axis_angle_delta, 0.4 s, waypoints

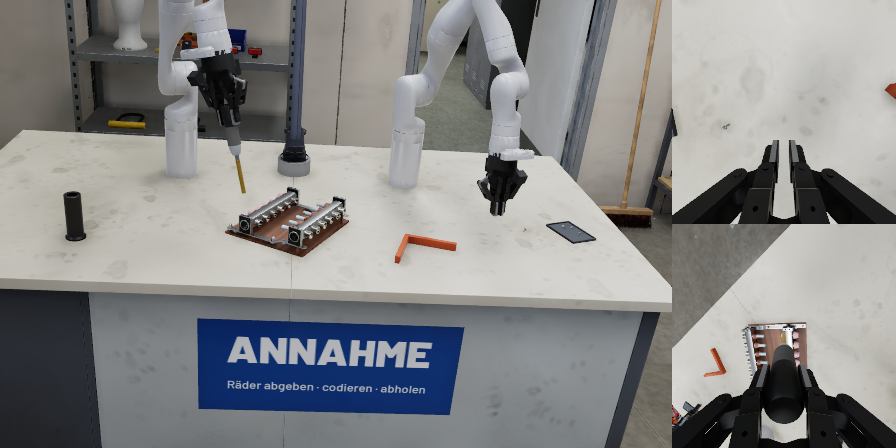R 446 -162 1066, 13 21 -97, -56 -79 -24, 31. L 376 533 836, 12 3 -99, 31 -95 1, 11. Camera 2093 -18 1566, -90 7 -42, 4 100 7

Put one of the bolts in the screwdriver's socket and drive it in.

right position: 0.0 0.0 0.1; rotation: 0.97 -0.25 0.08 0.1; gripper: 0.1
left position: -0.1 1.8 -0.2; rotation: -0.06 0.11 0.99 27.8
